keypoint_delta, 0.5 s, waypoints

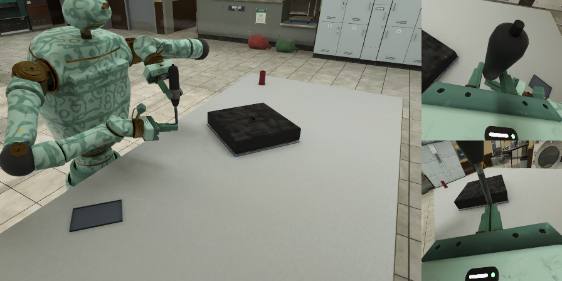R -135 495 958, 89 18 43, 43 0 -90, 2. L -126 367 964, 54 65 -54, -70 0 -71, 35. Base. Camera 1407, 0 50 87, 100 0 0

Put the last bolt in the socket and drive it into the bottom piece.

R499500500495501509504501491 L499499501507499505494499492
